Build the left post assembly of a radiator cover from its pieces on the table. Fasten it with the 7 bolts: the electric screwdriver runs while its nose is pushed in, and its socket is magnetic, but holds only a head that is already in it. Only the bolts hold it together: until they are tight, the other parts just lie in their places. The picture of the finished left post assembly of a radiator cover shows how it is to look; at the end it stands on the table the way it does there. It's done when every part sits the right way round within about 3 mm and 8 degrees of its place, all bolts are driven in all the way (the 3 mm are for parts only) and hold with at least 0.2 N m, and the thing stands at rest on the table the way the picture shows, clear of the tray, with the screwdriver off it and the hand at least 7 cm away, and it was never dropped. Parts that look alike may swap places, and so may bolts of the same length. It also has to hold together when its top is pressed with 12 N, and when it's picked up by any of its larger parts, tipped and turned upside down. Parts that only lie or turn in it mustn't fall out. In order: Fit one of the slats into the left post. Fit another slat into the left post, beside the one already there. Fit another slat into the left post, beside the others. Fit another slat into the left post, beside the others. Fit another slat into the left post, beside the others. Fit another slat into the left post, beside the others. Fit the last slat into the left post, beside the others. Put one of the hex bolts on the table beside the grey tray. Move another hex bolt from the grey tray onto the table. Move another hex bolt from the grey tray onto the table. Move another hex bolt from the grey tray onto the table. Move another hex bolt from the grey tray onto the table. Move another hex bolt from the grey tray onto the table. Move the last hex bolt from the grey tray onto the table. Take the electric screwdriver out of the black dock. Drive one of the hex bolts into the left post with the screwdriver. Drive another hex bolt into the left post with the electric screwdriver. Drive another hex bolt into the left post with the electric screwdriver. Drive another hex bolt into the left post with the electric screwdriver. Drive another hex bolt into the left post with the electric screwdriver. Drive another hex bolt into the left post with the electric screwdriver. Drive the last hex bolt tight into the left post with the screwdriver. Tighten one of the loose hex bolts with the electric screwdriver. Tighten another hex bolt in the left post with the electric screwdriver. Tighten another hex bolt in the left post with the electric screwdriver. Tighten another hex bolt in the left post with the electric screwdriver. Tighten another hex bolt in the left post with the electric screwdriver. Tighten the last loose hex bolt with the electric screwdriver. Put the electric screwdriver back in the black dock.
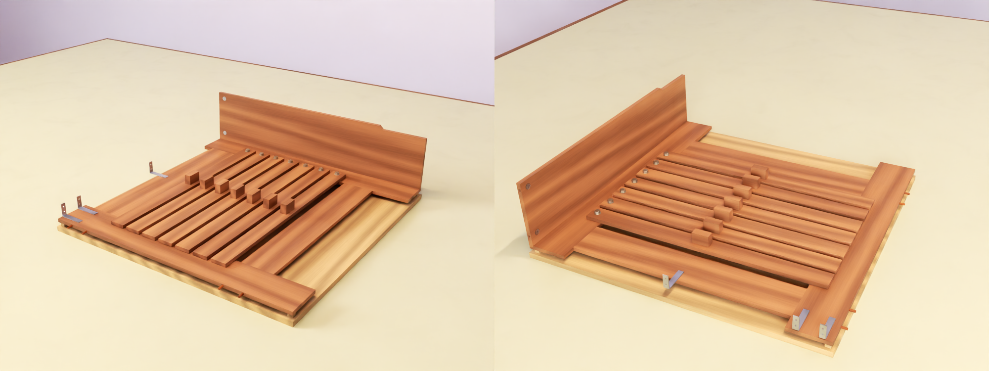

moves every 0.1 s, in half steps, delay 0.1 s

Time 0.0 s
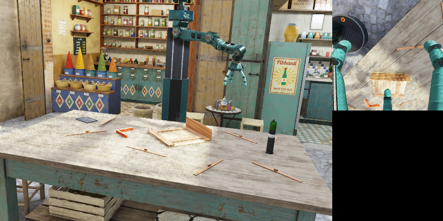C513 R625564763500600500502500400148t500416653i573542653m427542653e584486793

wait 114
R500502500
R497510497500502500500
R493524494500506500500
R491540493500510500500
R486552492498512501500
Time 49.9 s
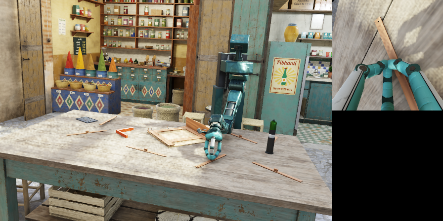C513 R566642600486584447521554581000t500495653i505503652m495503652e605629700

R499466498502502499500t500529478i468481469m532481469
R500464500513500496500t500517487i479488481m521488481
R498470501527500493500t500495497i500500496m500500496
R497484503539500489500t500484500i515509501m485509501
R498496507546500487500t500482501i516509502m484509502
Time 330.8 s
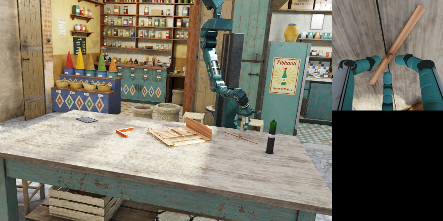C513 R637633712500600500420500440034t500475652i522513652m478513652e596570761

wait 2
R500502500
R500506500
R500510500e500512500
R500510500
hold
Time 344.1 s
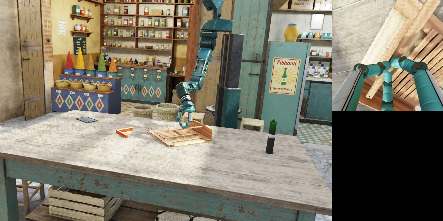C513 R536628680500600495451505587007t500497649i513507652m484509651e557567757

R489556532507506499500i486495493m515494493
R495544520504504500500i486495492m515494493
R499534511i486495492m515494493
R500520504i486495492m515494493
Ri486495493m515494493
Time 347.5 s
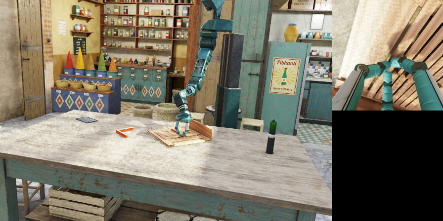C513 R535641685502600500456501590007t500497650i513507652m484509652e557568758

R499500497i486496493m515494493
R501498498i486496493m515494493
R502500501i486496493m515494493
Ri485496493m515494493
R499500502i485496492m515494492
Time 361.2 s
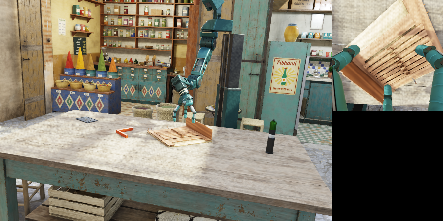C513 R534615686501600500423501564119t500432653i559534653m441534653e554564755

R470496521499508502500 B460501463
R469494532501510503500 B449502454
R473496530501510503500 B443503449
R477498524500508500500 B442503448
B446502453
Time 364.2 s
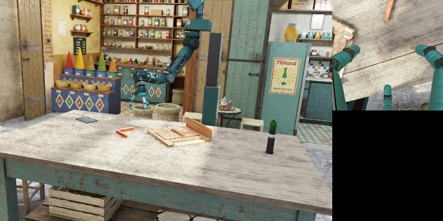C513 R454615744499600500457500590119t500432653i559534653m441534653e500564799

B572500502
R498500500 B573500502
R498500500 B573500502
B574500502
R502500500500498500500 B573500502
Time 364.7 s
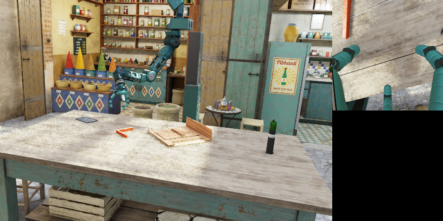C513 R416615753500600500456500590119t500432653i559534653m441534653e462564808

B571500502
R500500500 B568500502
B565500502
B562500502
B559500502
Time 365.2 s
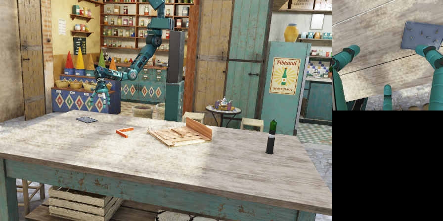C513 R385615760500600500455500589119t500432653i559534653m441534653e433564815

B554500501
B549500501
B544500501
R502498500 B539500501
B532500501
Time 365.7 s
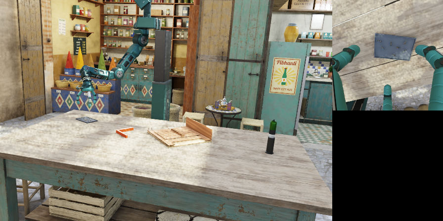C513 R359615766500600500454500589119t500432653i559534653m441534653e406564821

B525500501
R504498500500502500500 B519500501
R502498500 B513500500
hold
hold
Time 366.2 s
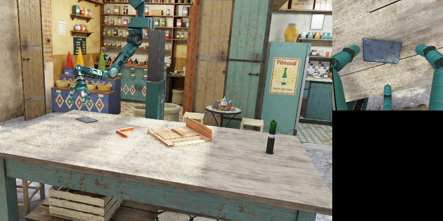C513 R348615769500600500455500589119t500432653i559534653m441534653e392564824

hold
hold
hold
hold
hold
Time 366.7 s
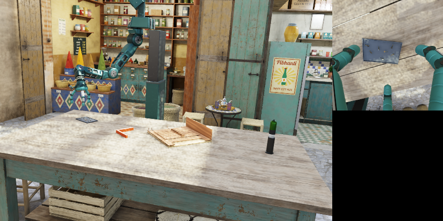C513 R348614769500600500455500589119t500432653i559534653m441534653e393564824

hold
hold
hold
hold
hold
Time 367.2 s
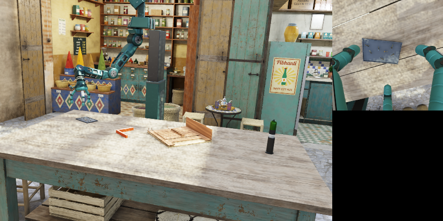C513 R348615769500600500455500589119t500432653i559534653m441534653e393564824

hold
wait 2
R502494500
R504478502
R508476506500498500500
R522508511500494500500
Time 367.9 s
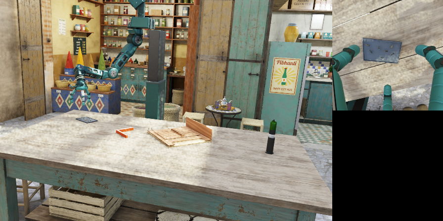C513 R348613769500600500455500589119t500432653i559534653m441534653e393564824

R532542513500492500500
R534556513500492500500
R530550513500492500500
R524542513500494500500
R518528508500496500500
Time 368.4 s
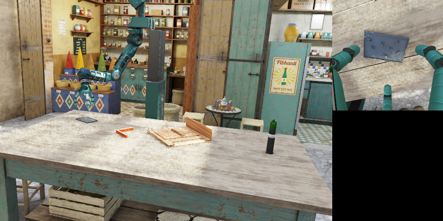C513 R356622772500600500449500586119t500432653i559534653m441534653e400569829

R508514504
R502504502
hold
hold
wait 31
R498496502500506500500
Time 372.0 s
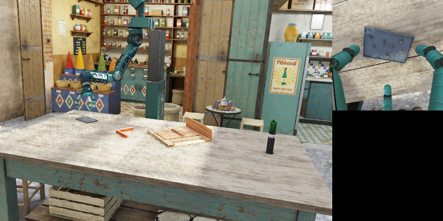C513 R358625773500600500448500585119t500432653i559534653m441534653e401570829

R496492502502514500500
R492498504502528500500
R488508504502540500500t500502500
R484516508502550500500t500507500i495497500m504498500
R480520509502556500500t500512500i491495500m509495500
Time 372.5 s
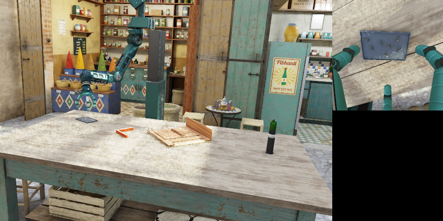C513 R356625774500600501470499595118t500433653i559534653m441534653e403572831

R478524511500558502500i490494500m509495500
R478524513500558502500t500506500i490494500m509495500
R480522513500556502500t500503500i490494500m510494500
R480518513500554502500t500503500i490494500m510494500
R484518512498548502500t500505499i490494495m510494497
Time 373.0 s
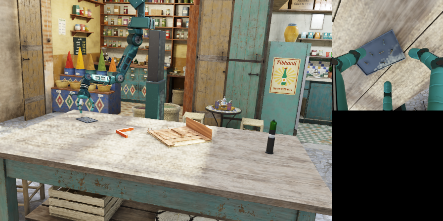C513 R350631777501600502518498598091t500445653i546526653m453527653e405574834

R486518510498540502500t500507499i490494490m510494491
R490520508498528502500t500510497i490494486m510494487
R494526504498516502500t500512493i490494489m510494487
R498522502500508500500t500511490i490494493m510494492
R500510500500504500500t500513487i491495497m510494496
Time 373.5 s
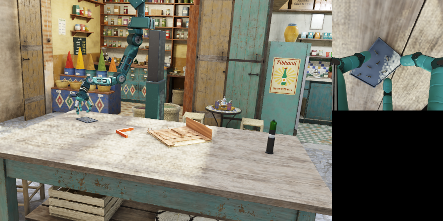C513 R347637779500600500549500587053t500460647i527516638m472516639e407575835

R500502500t500511491i491495499m509495499
Rt500508495i489494500m511494500
Rt500505499i490495500m510494500
Rt500504500i495497500m505497500
Rt500504500i497498500m504498500
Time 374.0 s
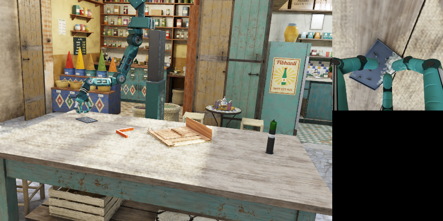C513 R347638779500600500550500587022t500473637i513508637m486508637e408575835

Rt500505500m502499500
Rt500509500i499499500
Rt500506500
Rt500506500
Rt500501499i499499499m501499499
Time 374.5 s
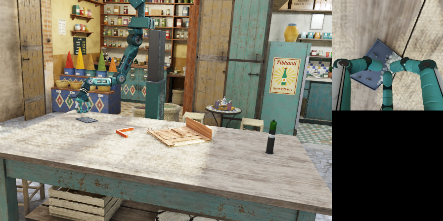C513 R347638779500600500550500587012t500482637i511507637m489506637e408575835

Rt500504497i495497496m505497496
Rt500506496i491495493m509495493
Rt500507496i491495493m509495493
Rt500500502i503502502m496502502
hold
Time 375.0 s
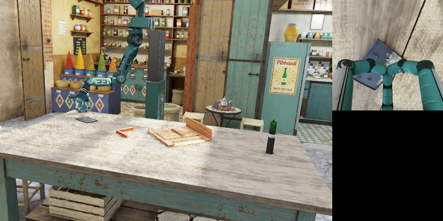C513 R347638779500600500550500587000t500489633i507504633m494504633e408575835

hold
Rm498501502
hold
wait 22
R502506500
R502514500
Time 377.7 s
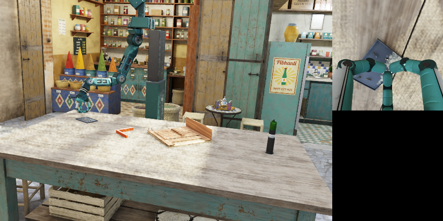C513 R347638779500600500550500587009t500487636i511506636m489506637e408575835

R502524500
R500530500
R500532500500502502500
R500530500
R502526500
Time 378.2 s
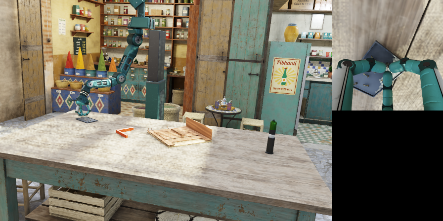C513 R347644780500600500550500586009t500487636i511506636m489506637e407574835

R502520498
R500514498
R500510498
R500508500
Rm498501502
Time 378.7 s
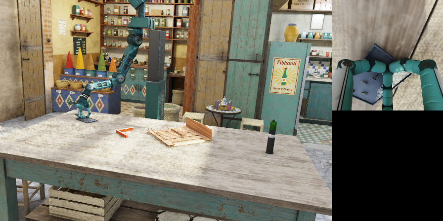C513 R347649779500600500551500586008t500487636i511506636m490506635e406574834

hold
Rt500503501i498499501m501500503
Rt500505500i496498501m502499502
Rt500505500m502499502
R502506502t500500499i496498500m503499502
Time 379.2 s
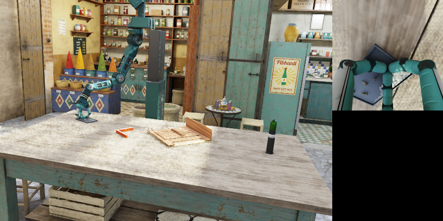C513 R347649779499600500551501586002t500490637i509505637m493504635e406574833

Rt500499500i500500499
Rm503498502
Rt500504498i496498497m501499499
Rt500505497i494496496m502499498
hold
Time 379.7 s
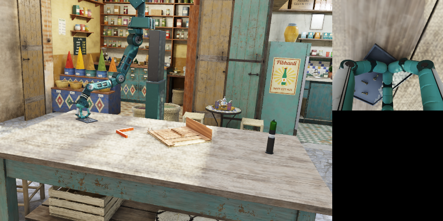C513 R347649779499600500551501586001t500490637i509505637m495503635e406574834

R502504502
R502500502i493496496m503498498
R502494500t500505497i493496495m504498498
R500488500i492495495m505497497
R500484500t500506496i492495493
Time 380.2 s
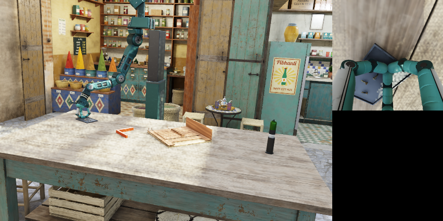C513 R347648779500600500551500586000t500491636i508505637m494503634e407574834

R502482502i491495493m506497496
R502484502t500507495i490494492m507496495
R500490502i490494491
Rt500508494i489494490m508496494
Ri488493490m508495494
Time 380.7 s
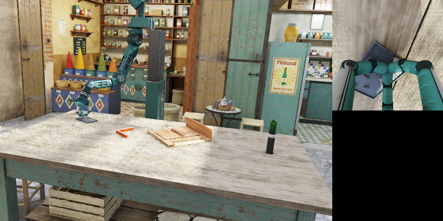C513 R347645779500600500551500586000t500491637i508504637m494503634e408575835

Ri488493489m509495493
Rt500509493i487493489
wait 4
R500498500
R498494504506492504500i487493488
R494490510512484508500
R488492516516474514500
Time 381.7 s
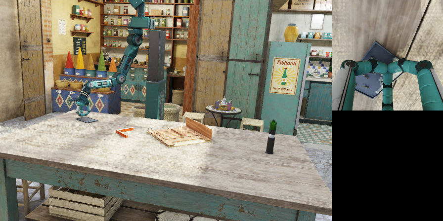C513 R347644780498600503547499588000t500491637i508504637m494503634e408575834

R486494518522466517500
R484496520526460519500
R480494519525458521500
R480494519525458521500
R480494517528456519500
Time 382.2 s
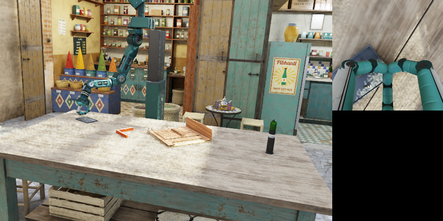C513 R342642785479596518520487597000t500491637i508504637m494503634e408574834

R480492513528454519500
R482490512528456517500
R482490510528456517500
R482490506526454515500t500508494m508495494
R484492506526454513500
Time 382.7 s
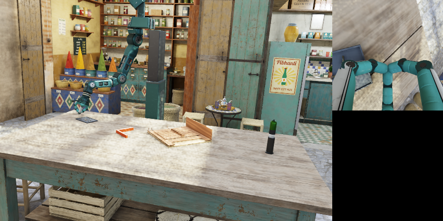C513 R336640789452583527481460590000t500491637i508504637m494503634e409575833

R484492506528454513500i487492487
R484494506528454513500
R488496504528454511500
R490498502528454509500m508495494
R490498498528454507500m508495494
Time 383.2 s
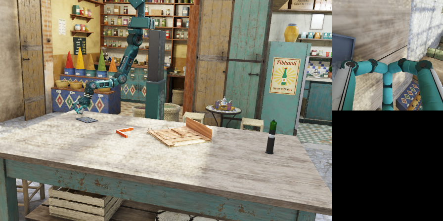C513 R332638790434572522455439565000t500491637i508504637m494503634e410575833

R492498498528454505500m508495494
R494498500528452505500m508495494
R496498502528452505500
R496498500528454503500
R496498496528454503500
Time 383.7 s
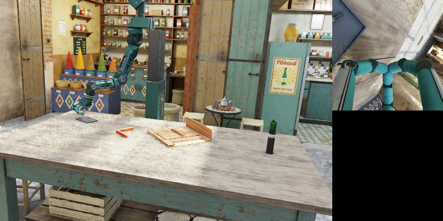C513 R329637789423564507439424523000t500491637i508504637m494503634e411575833

R496498494528454501500
R500498496528452499500
R502498496528452499500
R504500496528454497500m508495495
R506500496528454497500
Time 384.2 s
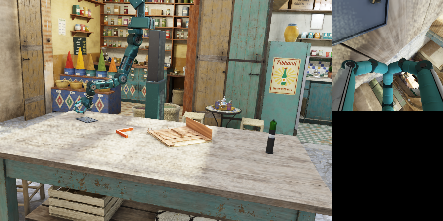C513 R329637788425565488441425470000t500491637i507504637m494503634e410575833

R510502498528454495500i486492486
R516506498528454493500
R518506500528454491500
R522508501528454489500
R528508503528454487500
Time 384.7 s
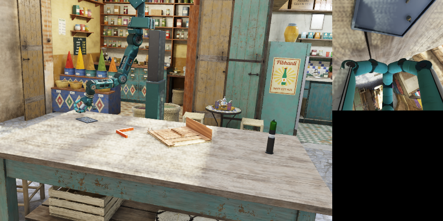C513 R333638787436573476456439433000t500491637i507504637m494503634e410575833

R534508505528454485500
R536510507528456485500
R536512509528456483500
R538514511528456481500
R540514513526458481500
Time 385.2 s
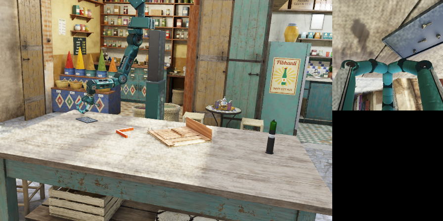C513 R343641789461588475487468406000t500491637i507504637m494503634e410575832

R538512515524462481500
R536510517522466481500m507495495
R530508515520472485500m507495495
R524510513516478486500m507495495
R516516510510484490500m507495495
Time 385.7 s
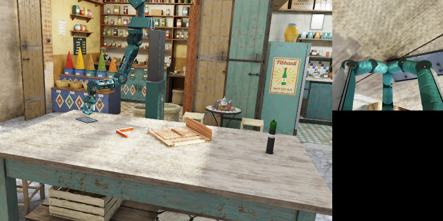C513 R352644793481597484513487402000t500491637i507504637m494503634e411575831

R508518508506490494500i486492485m507495495
Rm507495495
R500502500m507495495
Rm507495495
Rm507495495
Rm507495495
